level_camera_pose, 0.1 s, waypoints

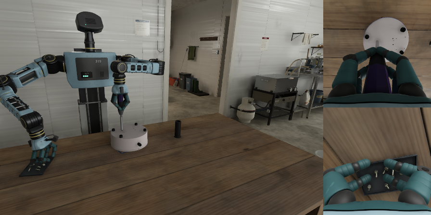R -546 547 812, 19 98 0, -2 0 -100, 24, tips 19 -20 109, 19 20 109, -19 20 109, -19 -20 109. L -220 324 1009, 0 100 0, 90 0 44, 0, tips 20 5 128, 19 -8 129, -19 -7 129, -19 7 129. Base. Camera 1320, 1 30 95, 100 -2 0
R364637453519598500498500400024t500500500i500500500m500500500r500500500 L445581502500600500590500544000t500500500i500500500m500500500r500500500 B500500500

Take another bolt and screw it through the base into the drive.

R364637453519598500498501400024t500501500i500499500r500501500 Lt498489494i500522488m500520487r500478487 B500499500
